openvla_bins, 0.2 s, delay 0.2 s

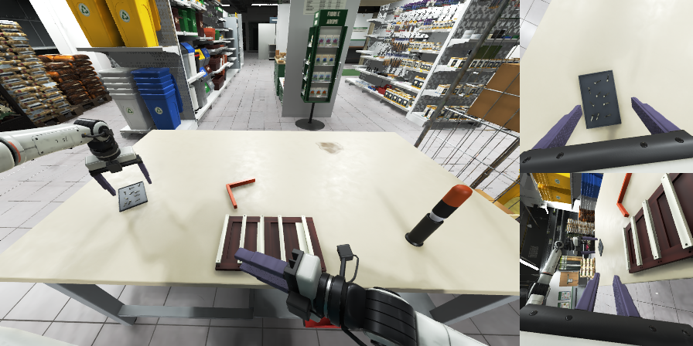R -35 196 390, -84 -5 54, 24 86 44, 30. L -508 51 689, -10 67 73, 84 -34 43, 112. Base. Head 16 38. Camera 523, 0 -79 -61

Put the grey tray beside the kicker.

128 128 128 128 128 128 61 126 135 134 128 128 128 224 128 128 128 128 128
